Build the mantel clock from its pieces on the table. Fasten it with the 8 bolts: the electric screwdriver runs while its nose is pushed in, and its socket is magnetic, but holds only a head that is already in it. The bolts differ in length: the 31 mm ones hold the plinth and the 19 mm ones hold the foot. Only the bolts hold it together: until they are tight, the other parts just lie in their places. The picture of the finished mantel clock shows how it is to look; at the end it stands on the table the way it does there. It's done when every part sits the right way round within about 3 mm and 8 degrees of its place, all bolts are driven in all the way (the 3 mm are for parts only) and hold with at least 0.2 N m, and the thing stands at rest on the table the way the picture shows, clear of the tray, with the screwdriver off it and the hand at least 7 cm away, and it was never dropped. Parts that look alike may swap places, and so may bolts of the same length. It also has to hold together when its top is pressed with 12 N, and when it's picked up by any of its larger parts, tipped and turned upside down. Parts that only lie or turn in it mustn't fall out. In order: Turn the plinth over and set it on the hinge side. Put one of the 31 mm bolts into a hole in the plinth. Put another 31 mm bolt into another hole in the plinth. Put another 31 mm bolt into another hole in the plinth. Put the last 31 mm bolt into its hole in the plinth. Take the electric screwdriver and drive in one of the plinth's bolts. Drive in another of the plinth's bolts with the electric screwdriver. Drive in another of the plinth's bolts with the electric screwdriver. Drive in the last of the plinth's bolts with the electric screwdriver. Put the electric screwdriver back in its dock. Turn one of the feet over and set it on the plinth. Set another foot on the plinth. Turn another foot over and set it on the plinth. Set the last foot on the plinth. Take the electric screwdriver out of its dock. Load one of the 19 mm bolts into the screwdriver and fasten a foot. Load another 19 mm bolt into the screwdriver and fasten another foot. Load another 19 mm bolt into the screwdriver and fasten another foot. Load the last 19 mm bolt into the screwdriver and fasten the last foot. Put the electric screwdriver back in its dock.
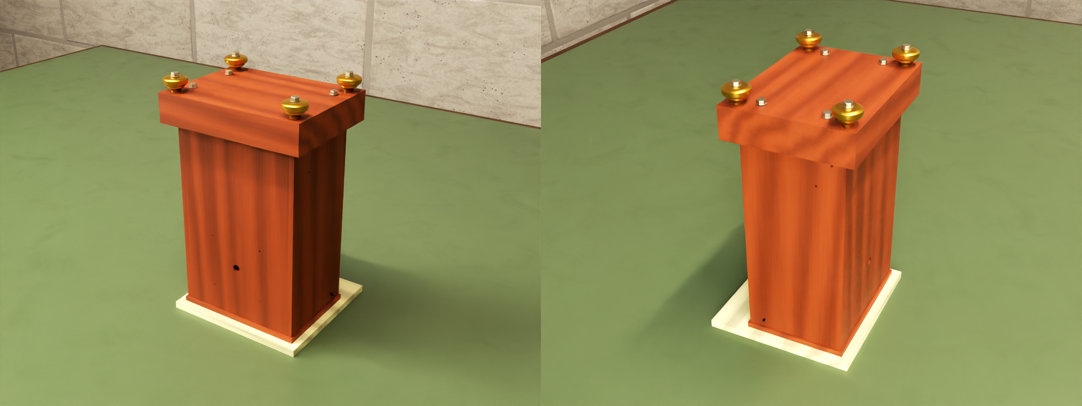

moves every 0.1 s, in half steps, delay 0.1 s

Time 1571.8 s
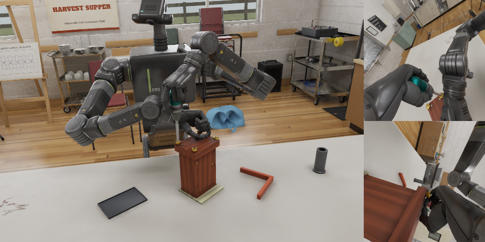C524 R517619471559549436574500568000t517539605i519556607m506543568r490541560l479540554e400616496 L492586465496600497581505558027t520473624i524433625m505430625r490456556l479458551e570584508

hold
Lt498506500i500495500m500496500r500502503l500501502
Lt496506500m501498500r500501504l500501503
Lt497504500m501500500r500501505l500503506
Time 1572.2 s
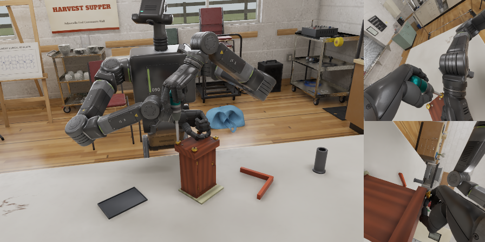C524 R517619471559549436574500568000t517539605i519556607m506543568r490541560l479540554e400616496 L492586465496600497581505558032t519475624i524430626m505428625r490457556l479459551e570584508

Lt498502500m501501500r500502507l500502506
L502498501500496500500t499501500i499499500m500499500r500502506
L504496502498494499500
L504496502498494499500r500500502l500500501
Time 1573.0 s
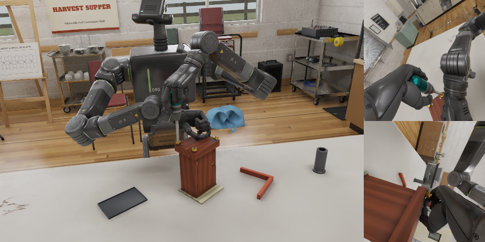C524 R517619471559549436574500568000t517539605i519556607m506543568r490541560l479540554e400616496 L493585464497600496579505561039t515480624i523426626m506425625r490460566l479461559e571584508

hold
L499498502
hold
hold
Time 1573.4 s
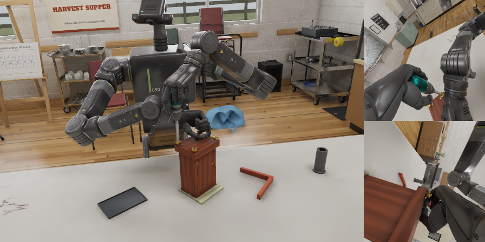C524 R517619471559549436574500568000t517539605i519556607m506543568r490541560l479540554e400616496 L493585464497600496579505561039t515480624i523426626m506425625r490460566l479461559e571584508

hold
hold
hold
hold
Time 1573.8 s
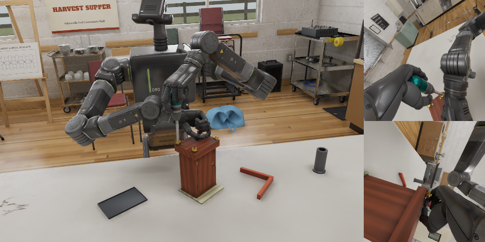C524 R517619471559549436574500568000t517539605i519556607m506543568r490541560l479540554e400616496 L493585464497600496579505561039t515480624i523426626m506425625r490460566l479461559e571584508

hold
hold
hold
hold
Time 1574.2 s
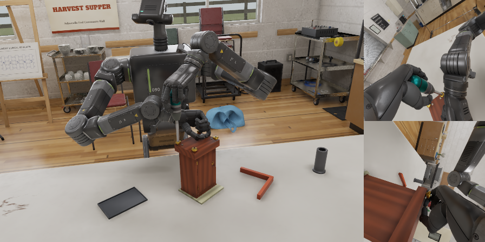C524 R517619471559549436574500568000t517539605i519556607m506543568r490541560l479540554e400616496 L493585464497600496579505561039t515480624i523426626m506425625r490460566l479461559e571584508

hold
hold
hold
hold
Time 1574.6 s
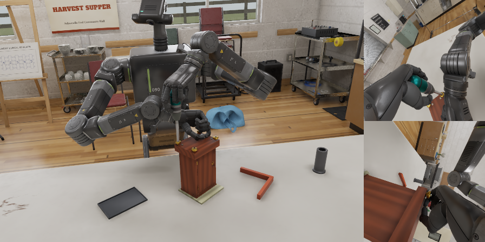C524 R517619471559549436574500568000t517539605i519556607m506543568r490541560l479540554e400616496 L493585464497600496579505561039t515480624i523426626m506425625r490460566l479461559e571584508

L499498502
L496498503
hold
hold
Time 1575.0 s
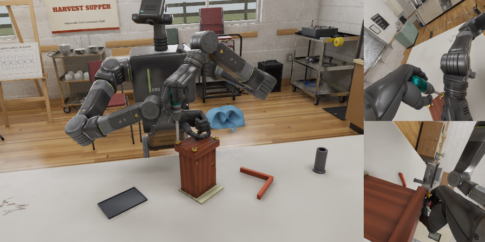C524 R517619471559549436574500568000t517539605i519556607m506543568r490541560l479540554e400616496 L492585465497600496579505561039t515480624i523426626m506425625r490460566l479461559e570583508

hold
hold
hold
hold
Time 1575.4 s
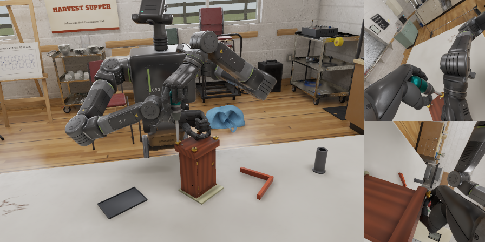C524 R517619471559549436574500568000t517539605i519556607m506543568r490541560l479540554e400616496 L492585465497600496579505561039t515480624i523426626m506425625r490460566l479461559e570583508

Lt500502500i500499500m500499500
L499498502
Lt500498500i500502500m500501500
Lt500492499i500505499m500504499r500500499l500500499
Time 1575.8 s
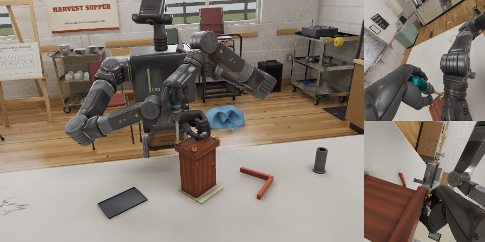C524 R517619471559549436574500568000t517539605i519556607m506543568r490541560l479540554e400616496 L492585465497600496579505561041t515481624i523425626m506425625r490460566l479461559e570583508

Lt501485498i500508499m500507498r500500497l501499498
Lt501483497i500508499m500508498l501499497
Lt501486496i499507498m500507498r500500497
Lt501486496i499508498m500508498r500500497l500500498
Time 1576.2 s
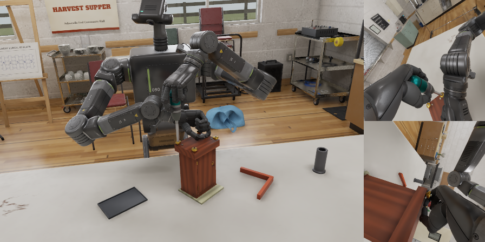C524 R517619471559549436574500568000t517539605i519556607m506543568r490541560l479540554e400616496 L492585465497600496579505561029t516473623i524430625m506429624r490460564l479460557e570583508

Lt502479493i498512497m500511496l500500498
Lt502477492m500512496r500500497l500500498
Lt502475492i499514497m499514496l500500498
Lt502475491i499514496r500499497l500499498
